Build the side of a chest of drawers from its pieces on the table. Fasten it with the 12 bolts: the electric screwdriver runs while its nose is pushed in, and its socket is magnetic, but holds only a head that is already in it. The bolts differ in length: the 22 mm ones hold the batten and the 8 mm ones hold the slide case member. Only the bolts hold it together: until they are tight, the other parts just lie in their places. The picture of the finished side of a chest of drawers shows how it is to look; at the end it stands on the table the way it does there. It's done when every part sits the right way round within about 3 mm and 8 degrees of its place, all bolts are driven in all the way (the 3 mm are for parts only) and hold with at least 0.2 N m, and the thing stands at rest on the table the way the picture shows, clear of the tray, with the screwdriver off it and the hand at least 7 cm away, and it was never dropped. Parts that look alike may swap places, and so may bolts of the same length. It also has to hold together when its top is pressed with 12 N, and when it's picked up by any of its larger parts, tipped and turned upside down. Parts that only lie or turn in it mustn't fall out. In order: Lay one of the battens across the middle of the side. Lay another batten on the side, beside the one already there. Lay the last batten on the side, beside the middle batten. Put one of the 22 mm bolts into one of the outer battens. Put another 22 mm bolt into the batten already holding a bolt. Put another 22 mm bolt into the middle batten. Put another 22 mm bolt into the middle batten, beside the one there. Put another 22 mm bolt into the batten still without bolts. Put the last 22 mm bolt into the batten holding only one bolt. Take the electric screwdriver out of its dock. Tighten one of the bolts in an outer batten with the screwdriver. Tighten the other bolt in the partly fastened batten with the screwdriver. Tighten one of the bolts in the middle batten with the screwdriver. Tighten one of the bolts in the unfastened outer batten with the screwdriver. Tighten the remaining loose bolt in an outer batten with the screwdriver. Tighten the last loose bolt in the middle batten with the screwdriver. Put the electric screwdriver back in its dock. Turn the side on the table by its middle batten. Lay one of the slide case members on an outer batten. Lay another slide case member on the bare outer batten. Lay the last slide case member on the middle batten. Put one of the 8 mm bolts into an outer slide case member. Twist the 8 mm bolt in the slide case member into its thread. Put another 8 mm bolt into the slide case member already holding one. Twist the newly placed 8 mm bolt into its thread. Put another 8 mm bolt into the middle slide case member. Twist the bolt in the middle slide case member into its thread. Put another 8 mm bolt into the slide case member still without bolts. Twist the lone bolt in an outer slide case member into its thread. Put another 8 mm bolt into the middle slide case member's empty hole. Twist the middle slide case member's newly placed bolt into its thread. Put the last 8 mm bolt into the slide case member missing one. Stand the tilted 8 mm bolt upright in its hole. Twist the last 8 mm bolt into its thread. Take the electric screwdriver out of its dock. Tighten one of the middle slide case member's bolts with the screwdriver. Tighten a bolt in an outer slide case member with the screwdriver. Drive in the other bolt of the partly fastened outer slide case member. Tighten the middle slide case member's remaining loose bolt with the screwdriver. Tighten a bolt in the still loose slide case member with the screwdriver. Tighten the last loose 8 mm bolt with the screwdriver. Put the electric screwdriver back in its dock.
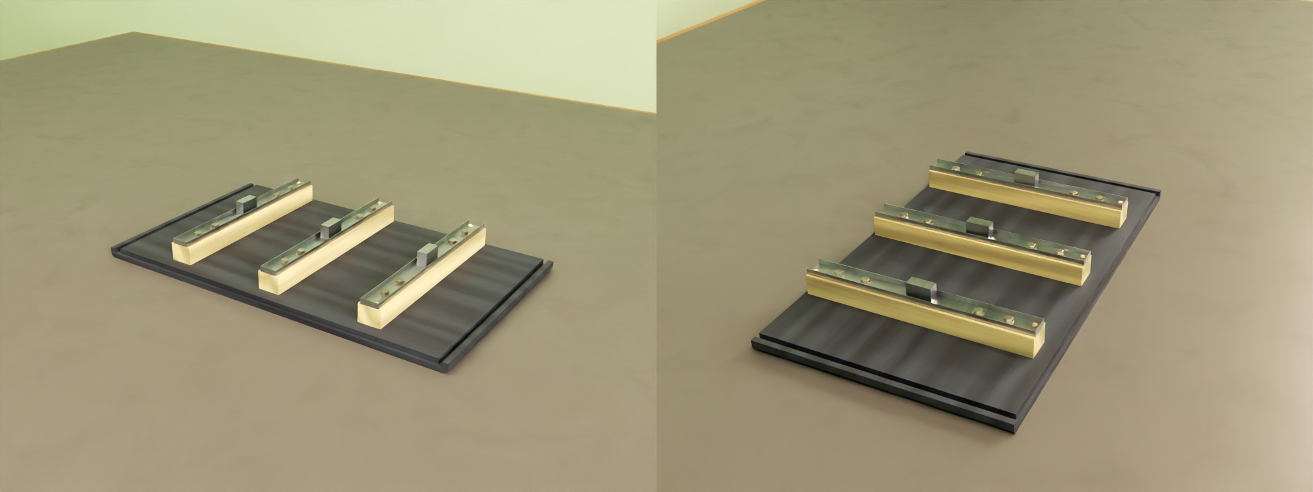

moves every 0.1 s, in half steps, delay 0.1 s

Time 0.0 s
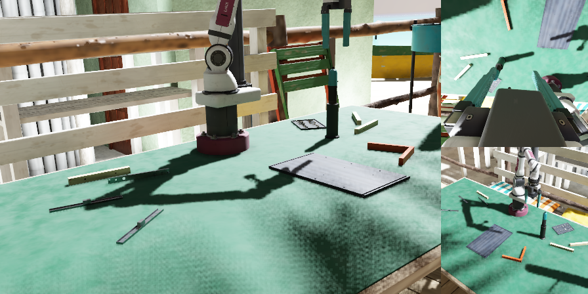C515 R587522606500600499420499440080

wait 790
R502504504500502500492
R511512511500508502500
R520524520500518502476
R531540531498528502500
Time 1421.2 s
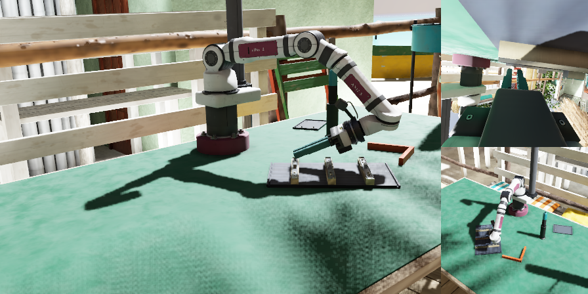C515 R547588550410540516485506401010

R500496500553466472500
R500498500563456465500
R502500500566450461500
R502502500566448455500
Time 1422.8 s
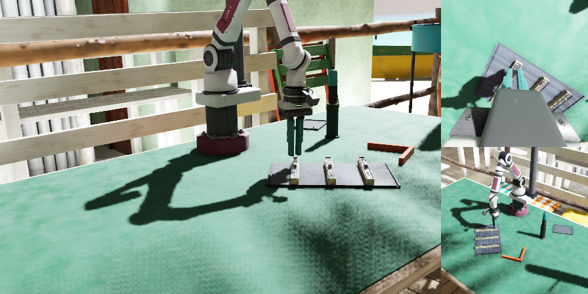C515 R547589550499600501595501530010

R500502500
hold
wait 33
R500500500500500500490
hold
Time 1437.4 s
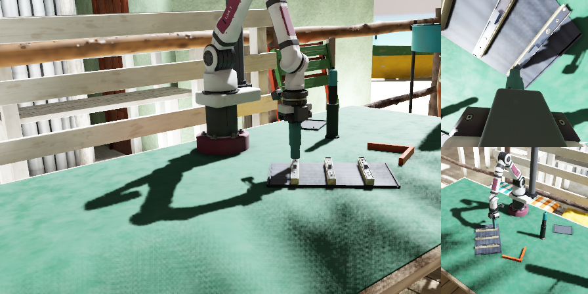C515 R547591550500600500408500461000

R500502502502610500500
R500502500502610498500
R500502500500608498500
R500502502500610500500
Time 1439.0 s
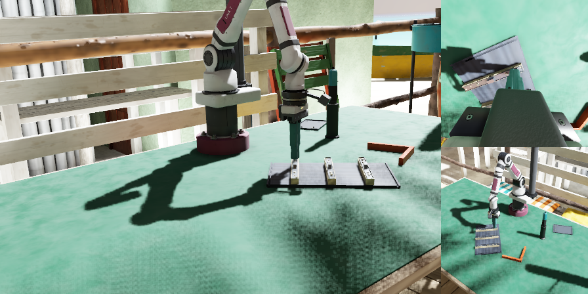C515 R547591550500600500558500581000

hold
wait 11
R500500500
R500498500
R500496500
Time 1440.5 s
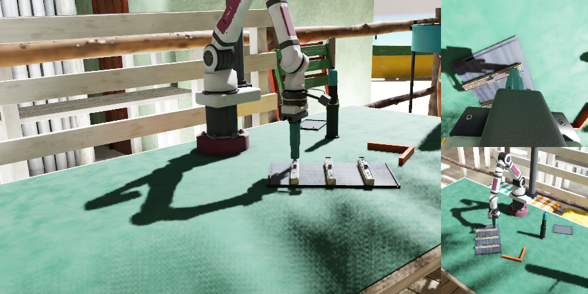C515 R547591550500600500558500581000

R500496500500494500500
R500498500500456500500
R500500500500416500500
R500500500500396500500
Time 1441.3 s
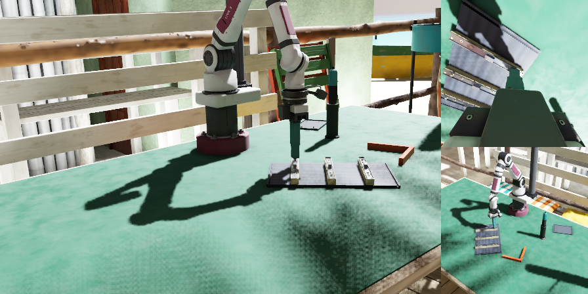C515 R547590550500600500462500592000

R500500500500392500500
R500500500498392500500
R500500500498392500500
R500500500500392502500
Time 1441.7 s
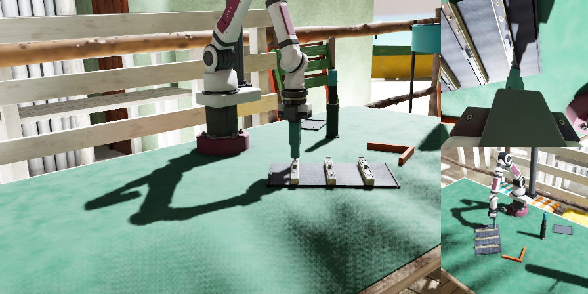C515 R547590550500600499407500536000

R500500500500392502500
R500498500500392500500
R498498500500392500500
R500500500498392500500
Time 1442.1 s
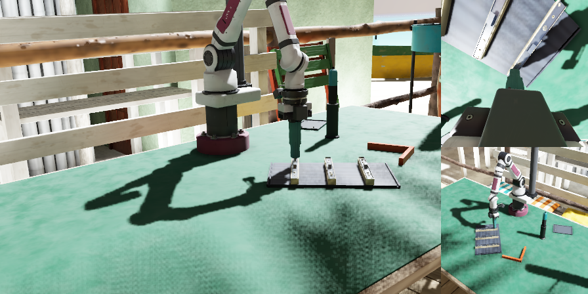C515 R547590550500600500409500458000

R500500500498392500500
R500500500500392502500
R500500500500398502500
R500502500498436500500
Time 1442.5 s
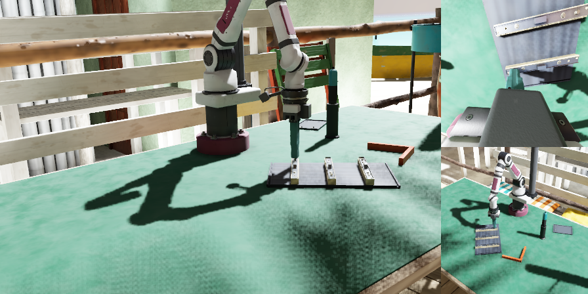C515 R547590550500600500457500410000

R500504500
R500506498500496500500
hold
R500504500
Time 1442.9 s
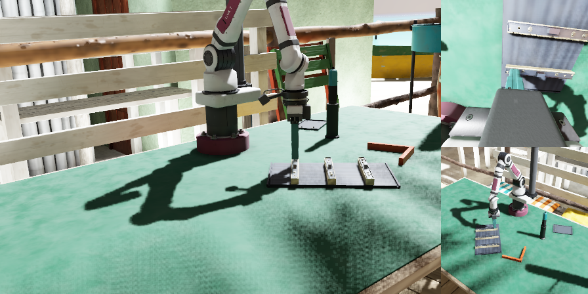C515 R547591550500600500485500401000

R500504500500508500500
R500504500500546500500
R500504500500586500500
R500504502500606500500
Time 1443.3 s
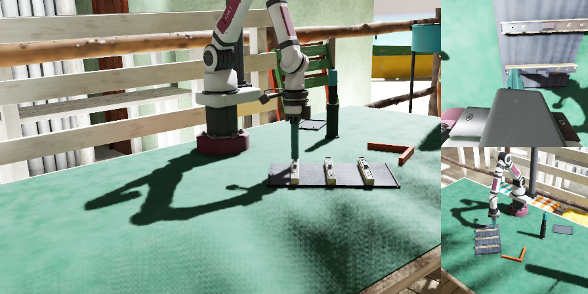C515 R547591550500600500472500404000

R500502502500610500500
R500502500502610498500
R500504500502610498500
R500504500502610500500
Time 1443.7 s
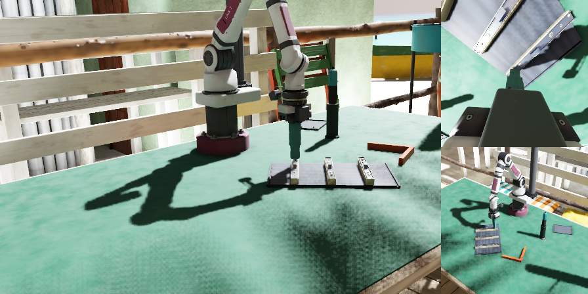C515 R547591550500600500408500461000

R500504500500608500500
R500504500500608500500
R500504500500610498500
R500504500500610498500
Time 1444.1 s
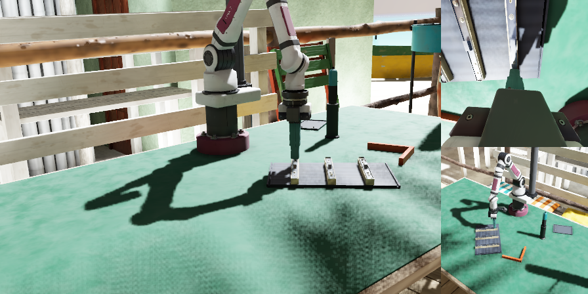C515 R547591550499600500408499539000

R500502500500610500500
R500502500502610500500
R500502500502608498500
R500502500500608498500
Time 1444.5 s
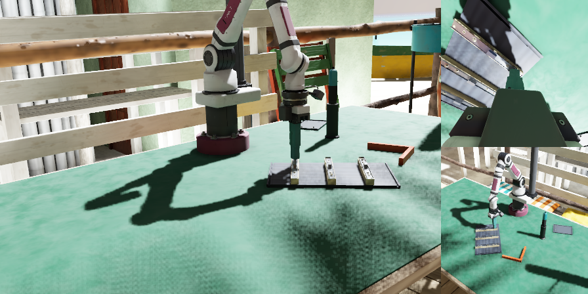C515 R547591550500600500465499594000

R500502500500610500500
R500502500500610500500
R500502500500602500500
R500502500500564500500
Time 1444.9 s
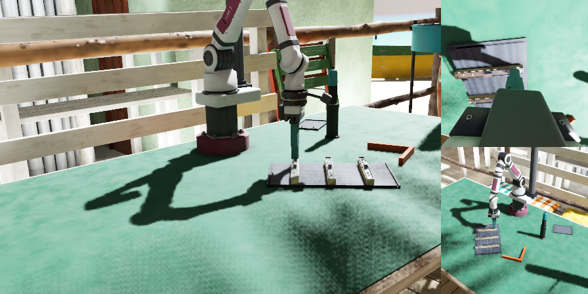C515 R547591550500600500533500594000

hold
R500502500500504500500
hold
hold
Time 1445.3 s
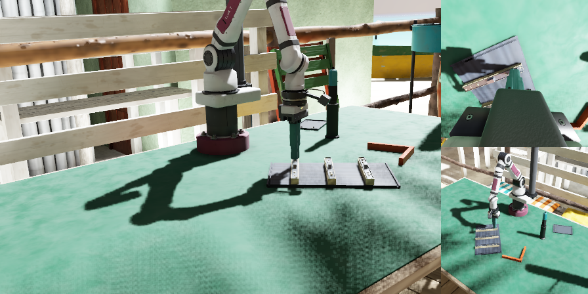C515 R547591550500600500559500581000

hold
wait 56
R500498500
R498492500
R500478500
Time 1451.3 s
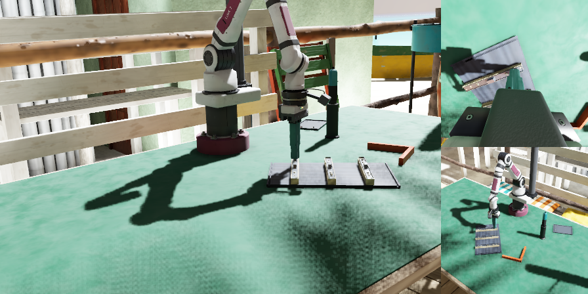C515 R547590550500600500559500581000

R502464496498496498514
R509454473488482497511
R516450446477466496520
R530458444474444497500
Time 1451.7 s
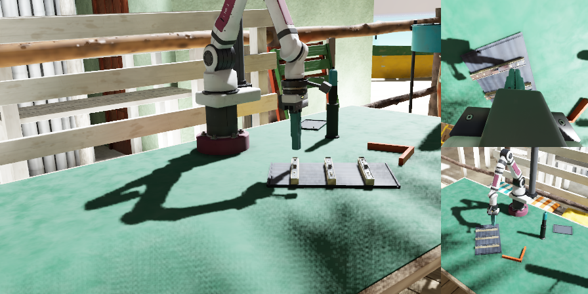C515 R548584547501600496554502584000

R546472459474426501512
R563486483479412506500
R573496506485404512500
R577504524490400515500
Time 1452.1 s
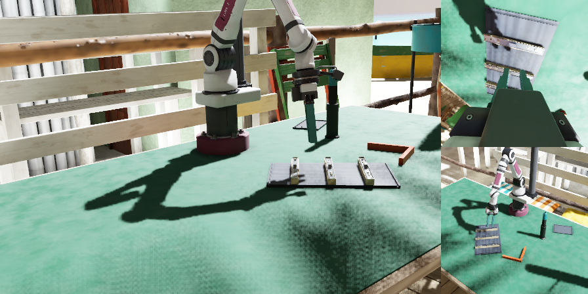C515 R559577539507598480497520598023

R576510538494400515500
R577514544496400515500
R578516548495400513504
R578514554495398513500
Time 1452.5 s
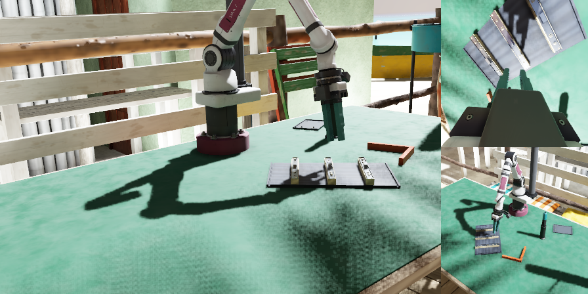C515 R574579545509598481436520574023

R575512560495398511500
R571510565495398511497
R568508567493398509500
R564508572493398507500
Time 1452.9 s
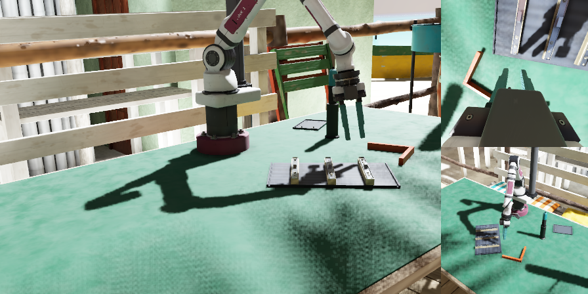C515 R591581559513598485401513499027

R562510576493398507500
R563508580491398507500
R561504584488400505500
R558502588488400503500
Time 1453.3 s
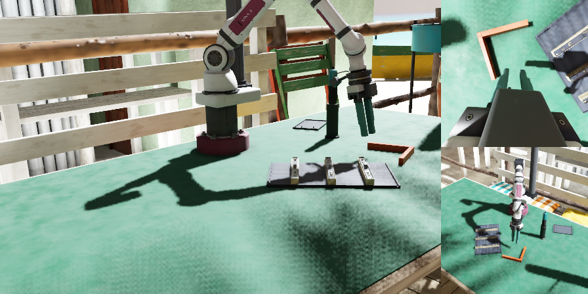C515 R605583575516598489428504431024

R552502589488398503500
R546502592488398501500
R540504596488400501500
R537504599486400500500
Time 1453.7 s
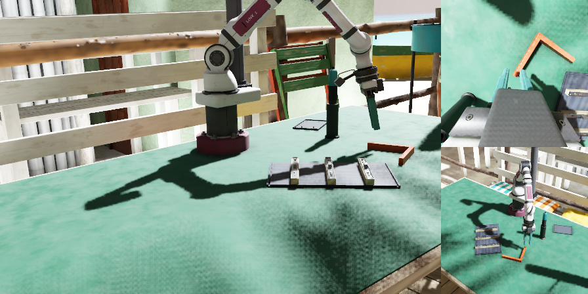C515 R616583594520598493495494400024

R531504599486398500500
R525504600486398500500
R521504602486398498500
R515506605485400496500
